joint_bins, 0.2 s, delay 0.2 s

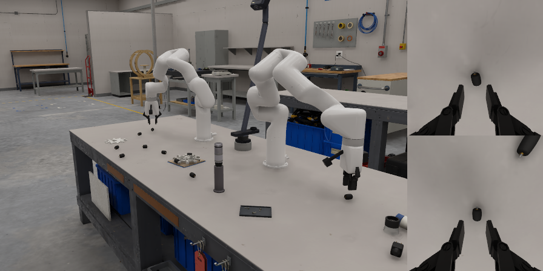R joints -14 27 -59 125 34 46 -155, 211 -781 835, 0 0 -100, 86 -51 0, 38. L joints -17 37 -68 123 45 51 -145, 131 803 834, 0 0 -100, -53 -85 0, 39. Camera 1299 1582 1344, -53 -82 -24, -84 55 -2

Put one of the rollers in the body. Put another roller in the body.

125 134 132 127 136 126 121 110 126 133 130 128 134 127 142 111
